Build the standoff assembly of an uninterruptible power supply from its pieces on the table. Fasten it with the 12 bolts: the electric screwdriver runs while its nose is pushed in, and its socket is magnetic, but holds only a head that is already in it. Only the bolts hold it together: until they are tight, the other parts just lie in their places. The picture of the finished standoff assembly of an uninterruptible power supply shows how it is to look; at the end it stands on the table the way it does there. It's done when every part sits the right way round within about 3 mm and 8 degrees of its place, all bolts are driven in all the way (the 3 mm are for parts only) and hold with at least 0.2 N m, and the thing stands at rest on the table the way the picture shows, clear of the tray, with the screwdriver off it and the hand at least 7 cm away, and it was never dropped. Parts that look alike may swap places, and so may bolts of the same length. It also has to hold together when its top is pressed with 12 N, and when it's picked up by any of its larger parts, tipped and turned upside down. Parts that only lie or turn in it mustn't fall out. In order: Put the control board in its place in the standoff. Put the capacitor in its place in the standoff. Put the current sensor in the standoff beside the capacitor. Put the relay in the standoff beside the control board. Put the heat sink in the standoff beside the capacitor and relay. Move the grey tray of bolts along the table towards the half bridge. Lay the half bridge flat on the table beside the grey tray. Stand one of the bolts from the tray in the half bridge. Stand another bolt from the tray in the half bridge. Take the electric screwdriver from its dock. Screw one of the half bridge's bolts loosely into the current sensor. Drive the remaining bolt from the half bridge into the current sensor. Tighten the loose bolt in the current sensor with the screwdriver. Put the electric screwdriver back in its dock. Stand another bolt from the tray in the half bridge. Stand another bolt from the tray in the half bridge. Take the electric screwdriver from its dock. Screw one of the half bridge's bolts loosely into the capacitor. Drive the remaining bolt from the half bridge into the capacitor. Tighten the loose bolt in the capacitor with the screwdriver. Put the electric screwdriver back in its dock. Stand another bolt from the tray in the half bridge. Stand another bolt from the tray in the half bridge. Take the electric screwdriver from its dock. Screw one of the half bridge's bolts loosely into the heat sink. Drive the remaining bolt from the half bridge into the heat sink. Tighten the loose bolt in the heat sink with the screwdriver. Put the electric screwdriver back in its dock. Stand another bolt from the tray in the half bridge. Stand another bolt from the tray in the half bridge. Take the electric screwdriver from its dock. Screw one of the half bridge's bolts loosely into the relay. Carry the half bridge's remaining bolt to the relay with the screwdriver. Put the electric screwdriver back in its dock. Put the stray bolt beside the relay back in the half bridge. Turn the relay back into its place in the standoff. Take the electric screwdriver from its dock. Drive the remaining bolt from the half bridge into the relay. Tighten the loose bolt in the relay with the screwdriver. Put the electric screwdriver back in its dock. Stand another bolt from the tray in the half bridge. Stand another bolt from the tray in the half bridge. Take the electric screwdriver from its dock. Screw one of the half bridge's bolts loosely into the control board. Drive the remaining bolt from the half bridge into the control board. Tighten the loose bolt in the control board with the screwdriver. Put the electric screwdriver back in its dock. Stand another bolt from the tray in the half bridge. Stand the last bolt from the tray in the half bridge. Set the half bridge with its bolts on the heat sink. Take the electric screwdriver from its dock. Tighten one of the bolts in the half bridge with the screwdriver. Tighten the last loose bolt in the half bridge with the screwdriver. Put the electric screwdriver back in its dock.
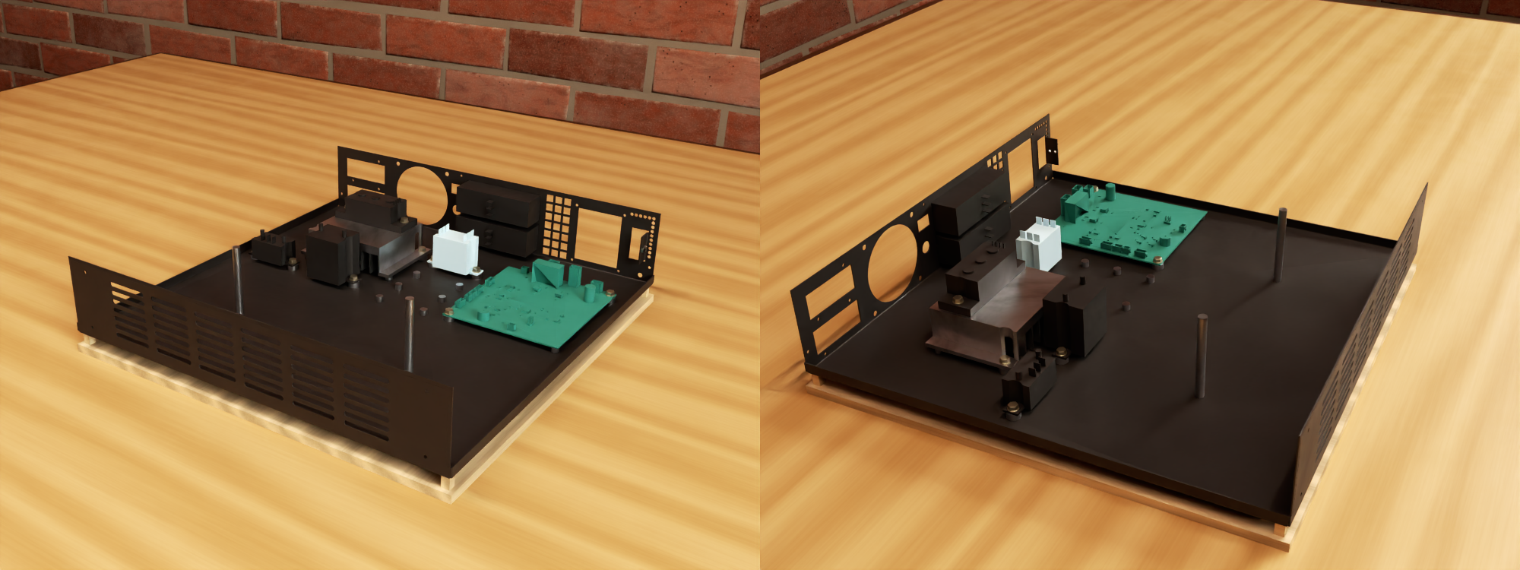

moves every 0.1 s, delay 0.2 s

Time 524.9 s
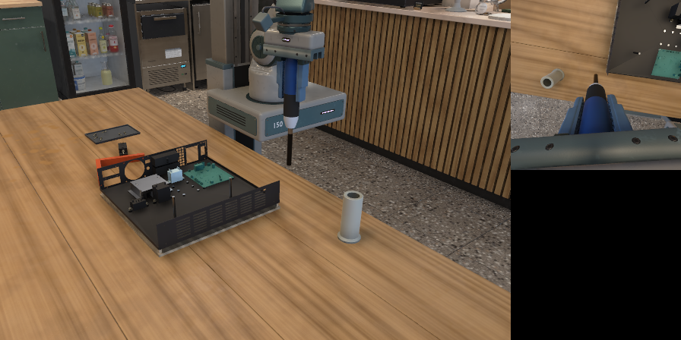C525 R516567474499600498425501566033e551485552

R454500534500510500500e485490509
R455499532500510500500
R454498531500510500500
R454498531501510500500
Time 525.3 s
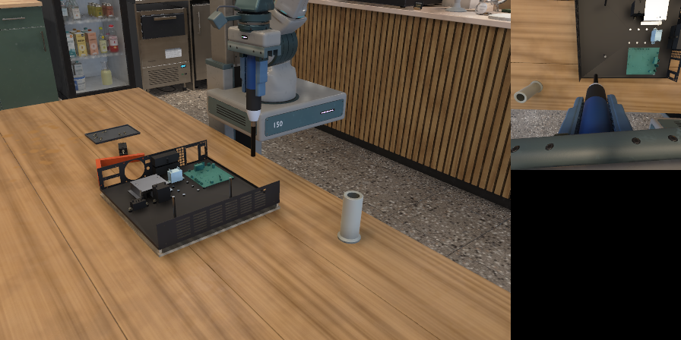C525 R498568488499600498435501576033e544480557

R454498532500510500500
R454499533500510501500
R454499535500510500500e483497499
R454499534501510500500
